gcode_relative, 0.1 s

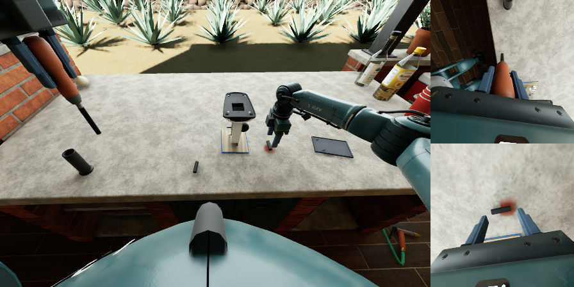R 583 -256 53, 0 0 -100, -100 2 0, 62. L 426 289 396, 0 0 -100, 94 -35 0, 34. Base. Camera 109 -2 535, 68 -2 -73, -3 -100 0

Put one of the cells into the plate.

T1 G91 G1 X1.1 Y0.5 Z-3.0
T2 G91 G1 X0.0 Y0.0 Z0.0 A0.0 B0.0 C0.0 S0.0
